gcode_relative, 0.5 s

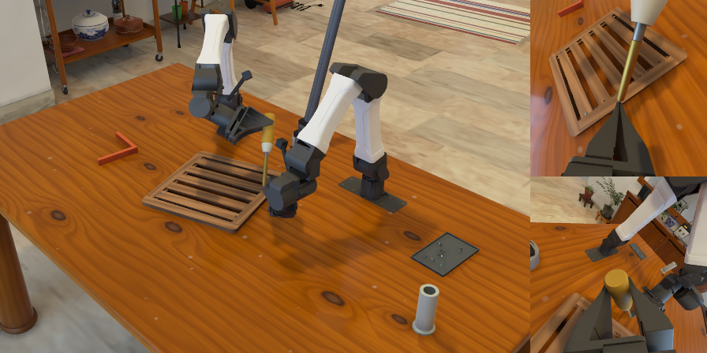R 226 60 198, -42 82 -38, 48 56 68, 31. L 326 149 69, 2 -72 -69, -84 36 -40, 1. Camera 1321 1198 1026, -58 -61 -54, -72 69 -2

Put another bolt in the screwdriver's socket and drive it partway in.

T1 G91 G1 X0.2 Y-1.0 Z0.3 A0.4 B-0.8 C0.1 S21.2
T2 G91 G1 X-0.8 Y-2.6 Z4.7 A-1.4 B0.7 C0.4 S0.0
